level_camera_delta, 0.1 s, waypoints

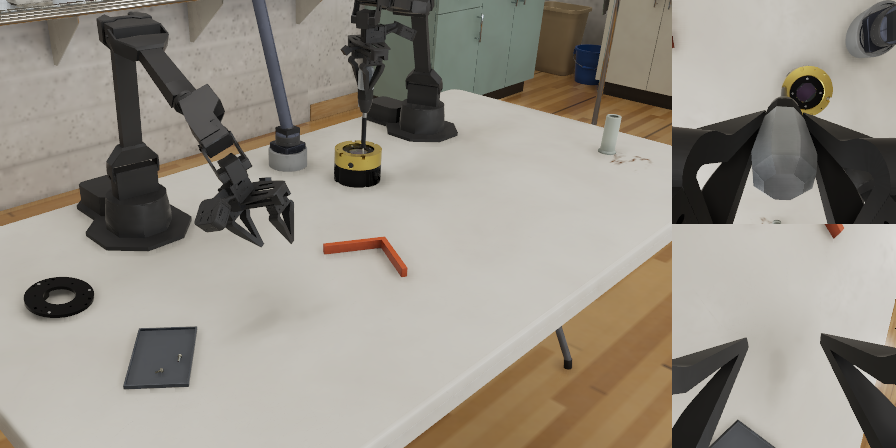R -97 585 1094, 43 90 5, 81 -36 -46, 66. L 76 454 1595, 0 100 0, -36 0 93, 33. Camera 703, 1 45 89, 100 -2 0

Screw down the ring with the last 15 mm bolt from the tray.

R439509472491497508499 L500501500500500500496
